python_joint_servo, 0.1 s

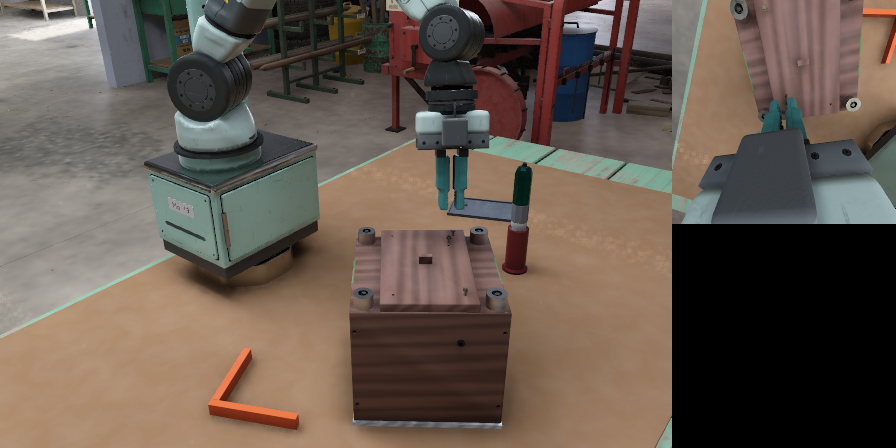R joints -26 27 -21 110 -6 36 65, 474 1 267, 16 -20 -97, -79 -62 0, 11. Camera 890 -694 634, -61 66 -45, 75 66 -4
arm.servo_j([-0.459, 0.480, -0.364, 1.927, -0.102, 0.632, 1.129])
arm.gripper.move(0.011)

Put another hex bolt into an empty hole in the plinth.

arm.servo_j([-0.487, 0.498, -0.395, 1.912, -0.087, 0.658, 1.217])
